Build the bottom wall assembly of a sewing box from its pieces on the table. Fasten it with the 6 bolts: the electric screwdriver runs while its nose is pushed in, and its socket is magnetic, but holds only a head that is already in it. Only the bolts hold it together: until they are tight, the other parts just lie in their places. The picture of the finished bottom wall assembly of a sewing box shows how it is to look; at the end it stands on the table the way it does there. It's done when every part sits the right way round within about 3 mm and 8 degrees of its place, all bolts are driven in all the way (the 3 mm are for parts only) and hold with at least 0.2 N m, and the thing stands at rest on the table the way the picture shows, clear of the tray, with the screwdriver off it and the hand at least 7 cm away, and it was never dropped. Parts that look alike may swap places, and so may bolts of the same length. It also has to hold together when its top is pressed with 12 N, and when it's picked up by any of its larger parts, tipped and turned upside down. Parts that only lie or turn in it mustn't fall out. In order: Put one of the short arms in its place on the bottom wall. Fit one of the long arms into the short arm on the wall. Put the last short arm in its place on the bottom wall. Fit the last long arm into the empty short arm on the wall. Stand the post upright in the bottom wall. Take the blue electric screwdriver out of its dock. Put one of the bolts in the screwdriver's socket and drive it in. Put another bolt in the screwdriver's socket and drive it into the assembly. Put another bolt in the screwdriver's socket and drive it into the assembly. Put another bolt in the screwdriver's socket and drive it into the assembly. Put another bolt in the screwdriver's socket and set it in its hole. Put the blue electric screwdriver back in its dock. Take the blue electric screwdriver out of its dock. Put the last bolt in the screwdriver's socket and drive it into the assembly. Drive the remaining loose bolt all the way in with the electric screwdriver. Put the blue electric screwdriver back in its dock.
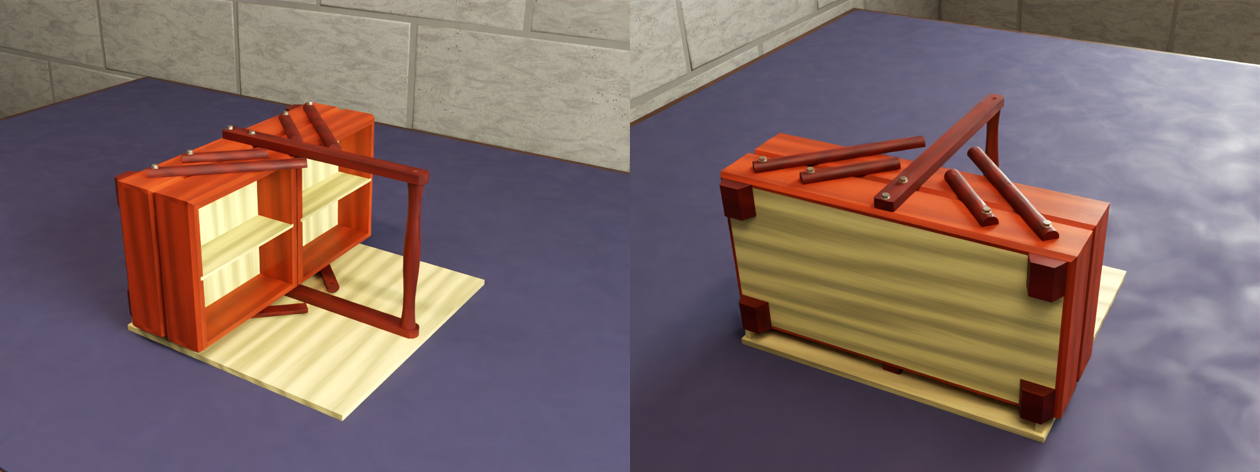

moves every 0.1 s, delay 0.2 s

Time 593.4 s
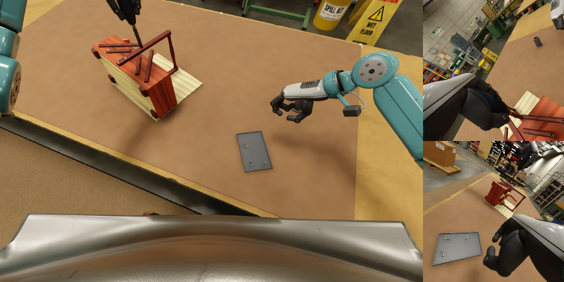C562 R551614330489598483415500553004t518533607i518561608m506543574e610582266 L448567383498600509422504437024t520483624i525442626m506445626e410552305

R482519487499491501500 L550499481499515499500
R482520487499491501500 L550499482499515499500
R481520487499491501500 L550499482500514500500
R482520487499491501500 L549499481500514500500
R482520487499491500500 L547501480500515500500
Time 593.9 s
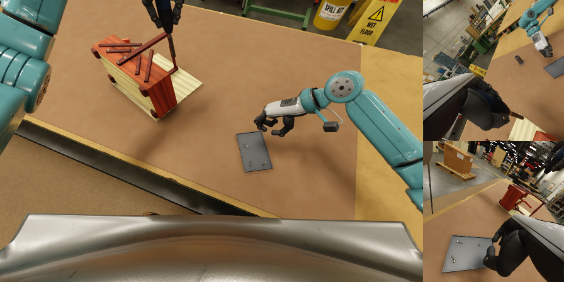C562 R541625323492597479408500539004t518533607i518561608m506543574e605586266 L475567373501600508409504460024t520483624i525442626m506445626e420554308

R482520486499490500500 L545506481500516500500
R481519486499490500500 L543510482500516500500
R481519487498490500500 L539513484500517499500
R484517489499491500500 L532513487500515499500
R488512493499493501500 L522510491500511500500
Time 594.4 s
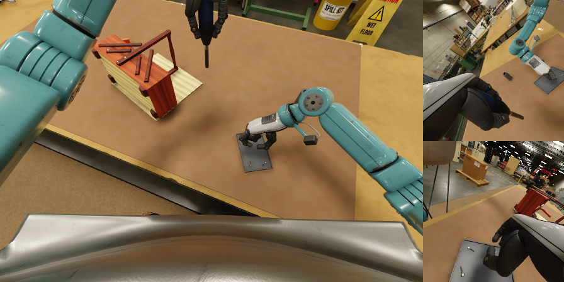C562 R532635316495597476402500522004t518533607i518561608m506543574e599591267 L499569363502600508401504486024t520483624i525442626m506445626e434554310

R493507496 L513506494500506500500
R497502498500499500500
hold
L500498500500500500500
hold
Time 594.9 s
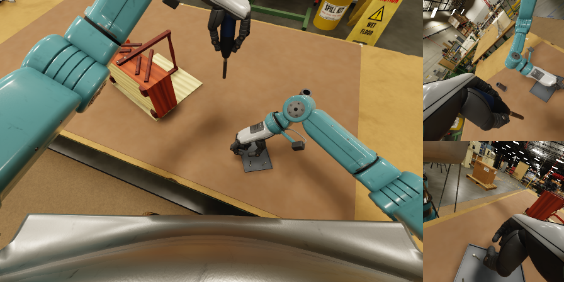C562 R526641312497597474401500512004t518533607i518561608m506543574e594593268 L510574359505600508400504503024t520483624i525442626m506445626e441555310

L500499500
hold
hold
hold
hold
hold
hold
hold
hold
hold
hold
hold
hold
hold
hold
hold
hold
hold
hold
hold
hold
hold
hold
Li498507497
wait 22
Lt499481496
hold
hold
hold
hold
hold
hold
hold
hold
hold
hold
hold
R501501499 Li499507498
R505505497500501500500
R509509494500503500500
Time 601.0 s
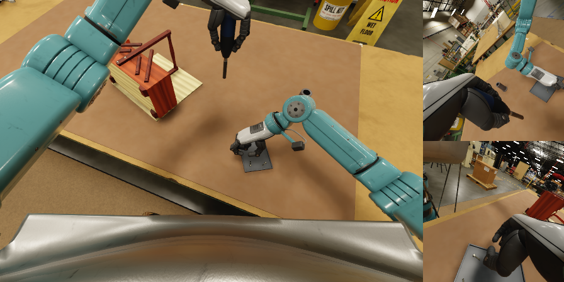C562 R526641312497597474401500512004t518533607i518561608m506543574e594593268 L510574359505600508400504503024t520483624i525442626m506445626e441555310

R512513491500504500500
R512514491500504500500
R508513495500503500500
R503511498
R501507499
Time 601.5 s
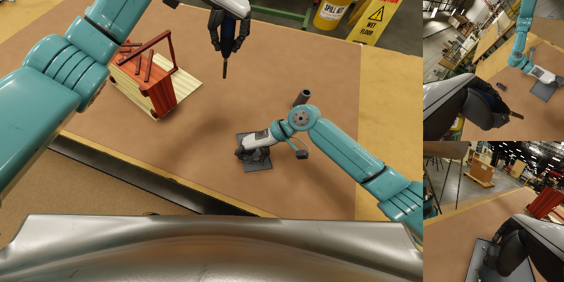C562 R531646309496597474401500517004t518533607i518561608m506543574e598594263 L510574359505600508400504503024t520483624i526442626m506445626e441555310

hold
hold
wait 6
R500502500
R500504500
R500504500i500501500
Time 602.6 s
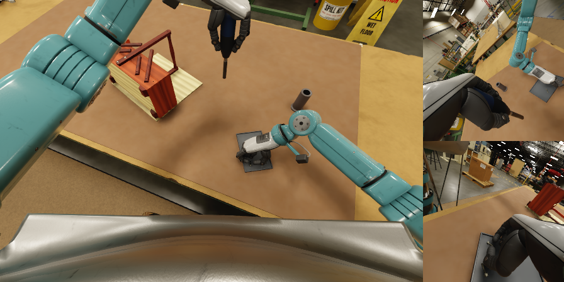C562 R532649309496597474402500518004t518533607i518561608m506543574e598594262 L510574359505600508400504503024t520483624i526442626m506445626e441555310

R501505499
R503504499
R505504498
R506504498
R507504498
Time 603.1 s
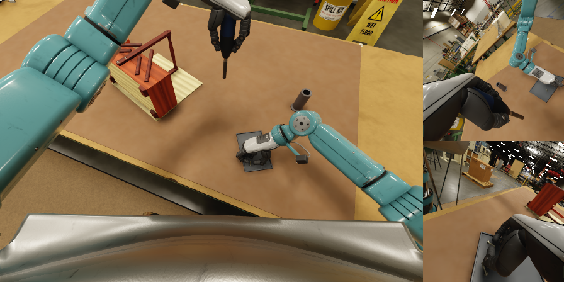C562 R532649309495597475402499518005t518533607i518561607m506544574e598595262 L510574359505600508400504503024t520483624i526442626m506445626e441555310

R507504498
R507504498
R507504497
R506504497t500499500i500498501
hold
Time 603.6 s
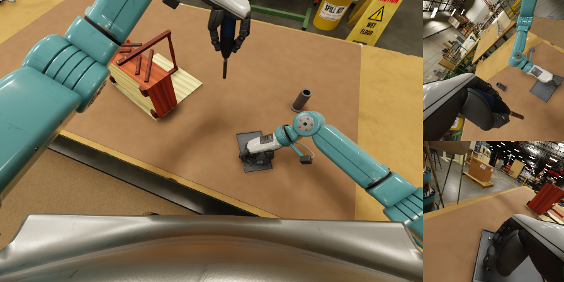C562 R535650309495597475402499518004t518534606i518562608m506544574e600594260 L510574359505600508400504503024t520483624i526442626m506445626e441555310

R502504499t499498501 Lt500481497
R500504499t499498501i499499501
R498504499
R497504500
R497504500
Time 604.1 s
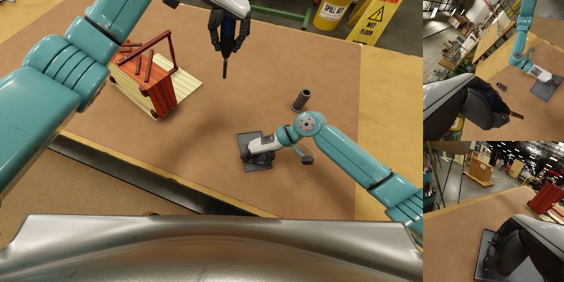C562 R535649308495597475402500518005t518532606i518561608m506544574e600594260 L510574359505600508400504503024t521482625i526442626m506445626e441555310

Ri499502501
hold
Ri499503501
R499504499i499503501 Lm499513492
Ri499503501
Ri499503501
Li497507498
Rt499500502i499503501
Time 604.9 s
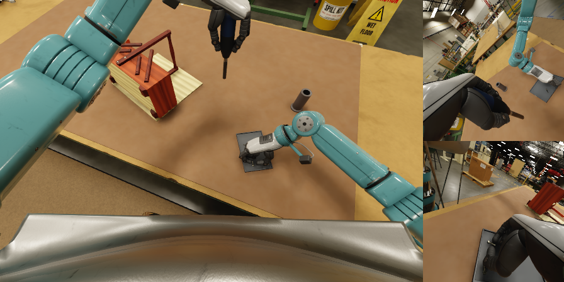C562 R534650309495597475402500518005t518532606i518561608m506544574e599594261 L510574359505600508400504503024t521483625i526442626m507445626e441555310

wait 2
Rt499503501i500497501
Rt500502499i500498499
Rt500505498i501495498m500500498
Rt500507497i501494497m500500497
Rt501506498m500500497 Lt499481496
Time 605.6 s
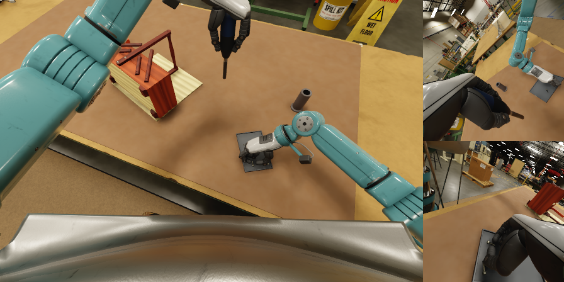C562 R534649309495597475402500518003t518534606i518560608m506544574e599594261 L510574359505600508400504503024t521482625i525442626m507445626e441555310

Ri501496499m500500497
Rt500502500m500500497
Rt500502500i500498500m500500497
Rt500503500i500497500m500500497
Rt500503499i500496499m500500497 L500499500
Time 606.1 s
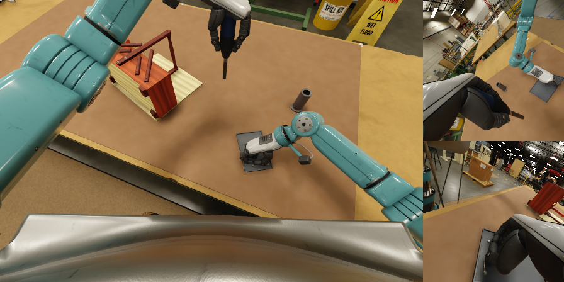C562 R534650309495597475402500518000t519540603i520554605m506544569e599594261 L510574359505600508400504503024t521482625i525442626m507445626e441555310

Rt500504499m500500497
Ri501496499m500500497
Rm500501498
Rt500505498i501495498
Rm500501499
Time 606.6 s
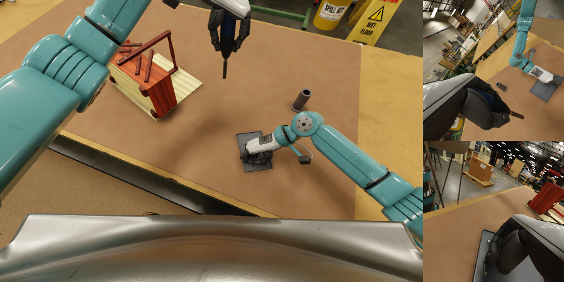C562 R534650309495597475402500518000t518541604i519554606m506544564e599594261 L510574359505600508400504503024t521482625i525442626m507445626e441555310

Lt498481496
hold
hold
R501502499
R501500499
R501497499
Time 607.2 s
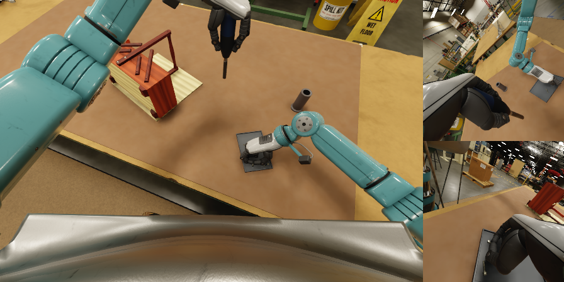C562 R534650309495597475402500518000t518541605i519554606m506545563e599594261 L510574359505600508400504503024t521482625i525442626m507445626e441555310

R501493499
R500490499 Lm498512493
R499489500
R500490500
R500492500
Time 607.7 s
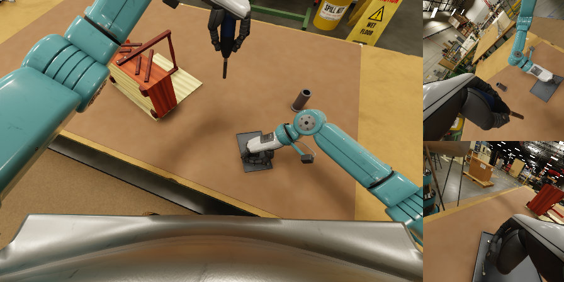C562 R534647308496597474402500518000t518541605i519554607m506545563e600593261 L510574359505600508400504503024t521482625i525442626m506445626e441555310

R500495500
R500497500
hold
hold
hold
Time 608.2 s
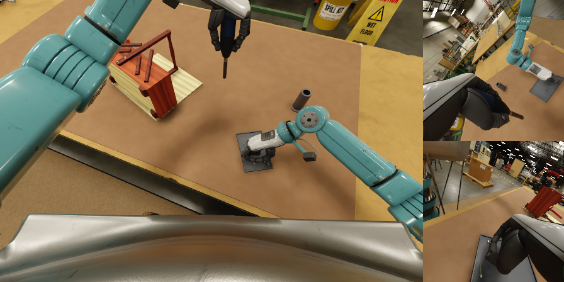C562 R534644308495597474402500518000t518541605i519554607m506545563e601593261 L510574359505600508400504503024t520482625i524442626m506445626e441555310

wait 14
R500499501500501500500
R498496504498504501500
R496491507495507502500
R494486510492510504500
R493483513491512505500
R492481514490514505500 Lt498481496i499508497
R491481515490515505500
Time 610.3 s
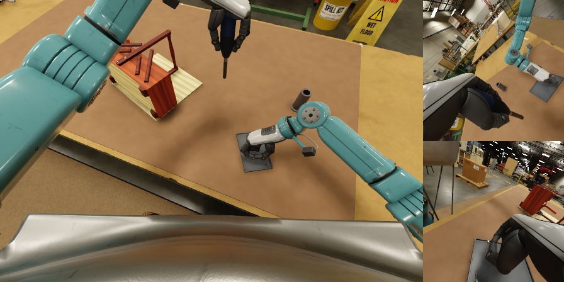C562 R532640311490594469404499527000t518541605i519554607m506545563e600593263 L510574359505600508400504503024t520482625i524442626m506445626e441555310

R492481515490515505500
R492481515489515505500 Li498507498
R492482515490514505500
R492485516490514507500
R492488516491514508500
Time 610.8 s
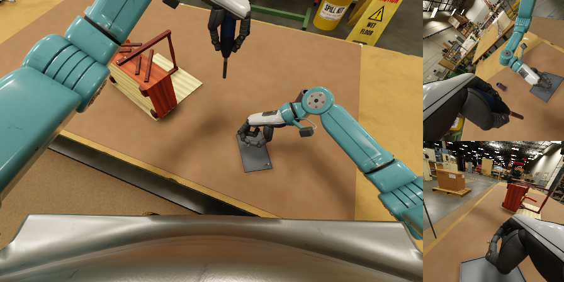C562 R527630318472586457414498552000t518541605i519554607m506545563e597593266 L510574359505600508400504503024t520482625i525442626m506445626e441555310

R493490516491513509500
R493493517492513510500
R492495517492513511500
R492496517493513511500t501505497
R492495517493513511500
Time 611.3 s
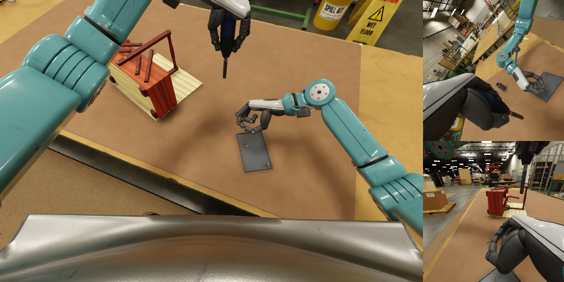C562 R522623328447570453432497573000t518541605i519554607m506545563e592595268 L510574359505600508400504503024t520482625i525442626m506445626e441555310

R493496517493513511500
R493496517492513511500
R492496517492513511500
R492496517492513512500
R492496516493513512500
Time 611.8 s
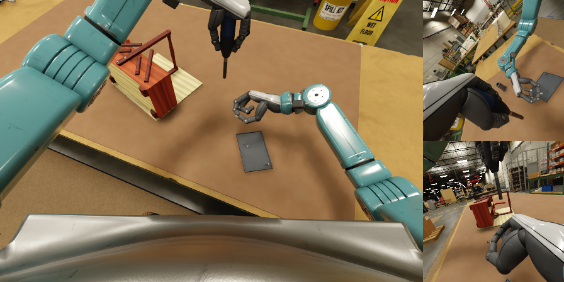C562 R518620336426553458449496586000t518541605i519554607m506545563e588597267 L510574359505600508400504503024t520482625i525442626m506445626e441555310

R492497516494512512500
R492498516495510514500 Lt499481496
R491500516495509515500
R491500516496508516500
R491500516496508516500
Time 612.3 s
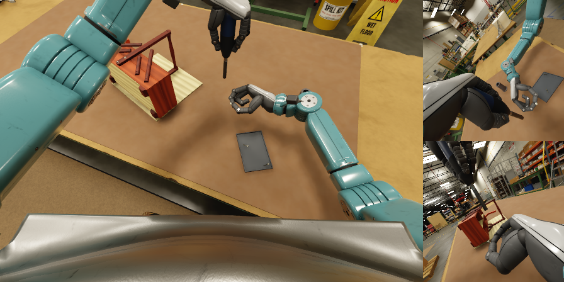C562 R513617345409529471469499595000t518541605i519554607m506545563e580601267 L510574359505600508400504503024t520482625i525442626m506445626e441555310

R491501516497508517500
R491501516497508516500
R491501515497507515500 L500500500
R493500512497506513500 L500503500
R495500507498504509500 L500510499
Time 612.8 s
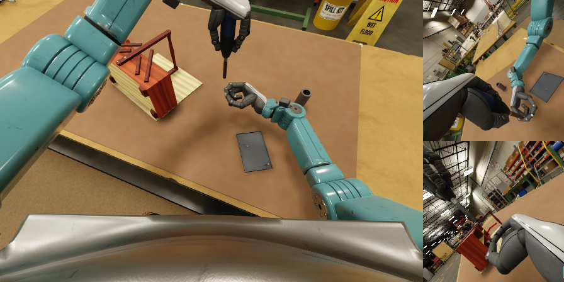C562 R507616355401496485485499599000t518541605i519554607m506545563e564602271 L510574359505600508400504503024t520482625i525442626m506445626e441555310

R497499504499503504500 L499516499
L499518499500500501500
R500500500 L499516499
L500509499
hold
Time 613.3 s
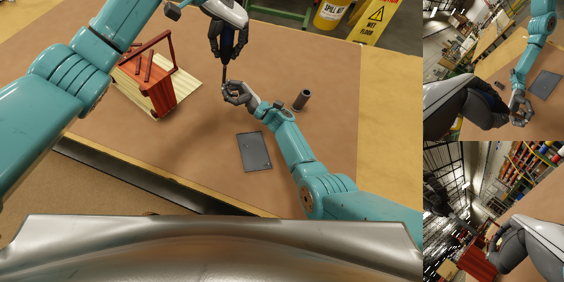C562 R505616358402484490490500600000t518541605i519554607m506545563e560601272 L510580359504600508400504503024t520482625i525442626m506445626e441559309

Rt501505498
hold
hold
hold
hold
